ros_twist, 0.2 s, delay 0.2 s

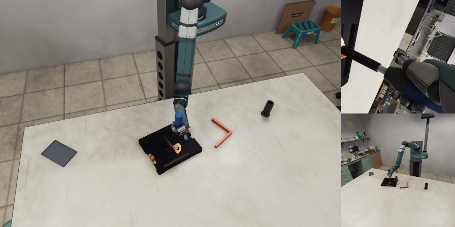R 552 -507 168, 12 -92 -38, 99 13 -2, 0, tips 64 96 79, 21 31 79, 6 28 67. Base. Camera 1060 -861 1047, -53 37 -76, 57 82 0

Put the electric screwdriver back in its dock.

twist: {linear: {x: 0.001, y: 0.000, z: 0.095}, angular: {x: 0.00, y: 0.00, z: 0.00}}
gripper: {position: 0.000}
thumb: {thumb_x: 0.000, thumb_y: 0.000, thumb_z: 0.000}
index: {index_x: 0.000, index_y: 0.000, index_z: 0.000}
middle: {middle_x: 0.000, middle_y: 0.000, middle_z: 0.000}
cmd_vel: {linear: {x: 0.000, y: 0.000}, angular: {z: 0.00}}
